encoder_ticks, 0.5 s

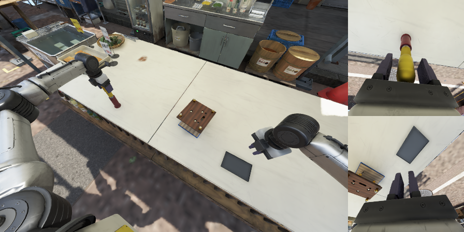R joints 86 43 -87 108 87 -91 110, 502 -185 229, 0 0 -100, -70 -71 0, 15. L joints 72 79 -78 73 88 -82 -5, 464 658 181, 3 1 -100, 1 -100 -1, 60. Torso joints 317. Base. Head 30 58. Camera 220 34 692, 46 27 -85, 50 -87 0
3024,2535,1063,3274,3040,1008,3297,15,2871,2942,1159,2882,3052,1118,1987,60,317,0,0,2048,2390,2708

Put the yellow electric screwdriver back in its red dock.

3024,2535,1063,3274,3040,1007,3297,15,2912,2949,1191,2894,3040,1047,1990,60,317,0,0,2048,2390,2708
